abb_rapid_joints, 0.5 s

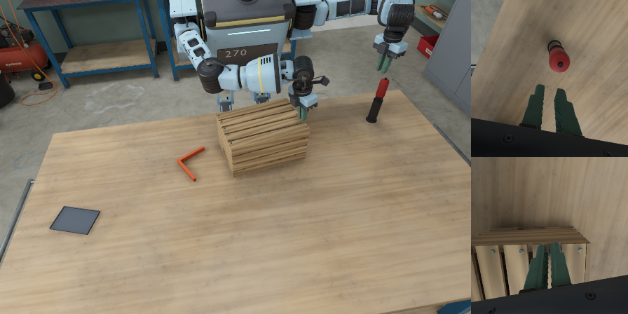R joints 107 -9 -80 71 82 -91 -32, 462 150 182, -5 13 -99, 94 35 0, 6. L joints 102 97 -63 117 98 -101 132, 341 500 267, 1 0 -100, 94 35 0, 16. Torso joints 420. Base. Camera 1331 -203 931, -68 7 -73, 15 99 -4
T_ROB_R: MoveAbsJ [106.8,-9.1,-79.7,70.7,82.3,-90.9,-31.7], vmax, fine, tool0;
T_ROB_R: g_MoveTo 6.2;
T_ROB_L: MoveAbsJ [102.1,96.5,-63.0,117.4,98.0,-101.4,132.4], vmax, fine, tool0;
T_ROB_L: g_MoveTo 15.8;
Set_torso [420.1];
Set_base [0.0,0.0,0.0];

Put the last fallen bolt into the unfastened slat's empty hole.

T_ROB_R: MoveAbsJ [106.6,-9.1,-79.8,70.7,82.2,-90.7,-31.8], vmax, fine, tool0;
T_ROB_R: g_MoveTo 0.2;
Set_base [-0.1,0.0,0.0];
